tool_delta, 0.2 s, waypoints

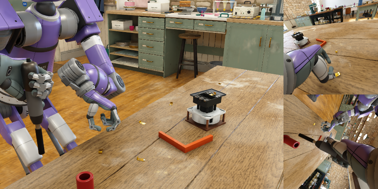R -171 207 528, 91 38 -15, 10 15 98, 0, tips 65 96 79, 21 36 81, 5 32 72, -11 30 66. L -119 433 797, 1 93 -38, -100 1 0, 5, tips 18 -32 106, 18 -61 108, 7 -43 74, -10 -40 66. Base. Camera 1254, 0 36 93, 100 0 0

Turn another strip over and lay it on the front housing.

R499500499500500500500t499499502i500500499m500501497r500501497 L474533500500500500501t500500500i501500500m500500500r500501500 B500500500
